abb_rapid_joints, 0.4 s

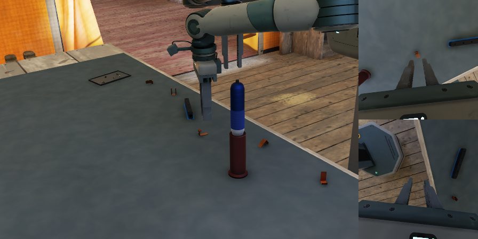R joints 84 51 -73 135 -83 102 19, 435 -232 129, 0 0 -100, 91 -42 0, 34. L joints 97 3 -104 74 -79 79 44, 651 -68 66, 0 0 -100, -41 -91 0, 26. Torso joints 582. Base. Camera 1250 876 573, -43 -80 -42, -86 50 -6
T_ROB_R: MoveAbsJ [84.4,51.0,-72.6,134.7,-83.5,101.8,18.8], vmax, fine, tool0;
T_ROB_R: g_MoveTo 33.8;
T_ROB_L: MoveAbsJ [97.5,3.1,-104.0,73.9,-79.2,79.2,44.4], vmax, fine, tool0;
T_ROB_L: g_MoveTo 26.1;
Set_torso [581.5];
Set_base [0.0,0.0,0.0];

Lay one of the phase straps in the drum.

T_ROB_L: MoveAbsJ [96.3,3.1,-105.4,74.3,-79.9,77.2,56.9], vmax, fine, tool0;
Set_base [-0.1,0.1,0.0];
